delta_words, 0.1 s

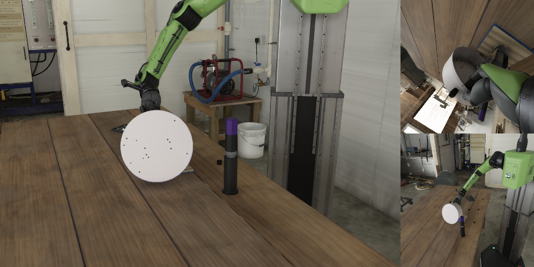R -148 301 1158, 26 -27 -93, 5 96 -26, 0, tips 16 45 122, 22 53 124, 6 53 123, -10 43 56. Base. Camera 508, 0 31 95, 100 1 0

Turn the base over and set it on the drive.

R left 3 down 5 away 22 tipnear 2 cw 1t502522488i498490495m498487493r500500500 B500500500
